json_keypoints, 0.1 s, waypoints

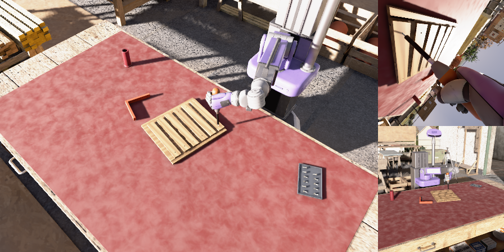R 616 -39 163, -34 -92 -20, 92 -28 -29, 0, tips 36 65 101, 19 31 74, 6 29 74, -8 26 70, -20 27 70. Base. Camera 1391 502 1092, -48 -41 -77, -64 77 0
{"arm": {"points": [656.7, 71.5, 186.5, 606.6, -36.0, 165.6, 624.9, -41.5, 159.7], "thumb": [36.4, 65.4, 101.5], "index": [18.9, 31.4, 73.5], "middle": [5.7, 28.9, 73.9], "ring": [-8.2, 25.6, 69.8], "little": [-19.8, 27.1, 70.5]}, "base": [0.0, 0.0, 0.000]}

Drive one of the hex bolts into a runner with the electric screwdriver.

{"arm": {"points": [649.3, 94.1, 174.6, 599.8, -15.2, 164.8, 618.3, -21.4, 160.5], "thumb": [34.8, 70.3, 98.9], "index": [19.4, 31.3, 56.6], "middle": [4.7, 27.9, 71.9], "ring": [-8.5, 28.5, 53.0], "little": [-17.8, 27.1, 50.6]}, "base": [0.4, 0.5, 0.000]}
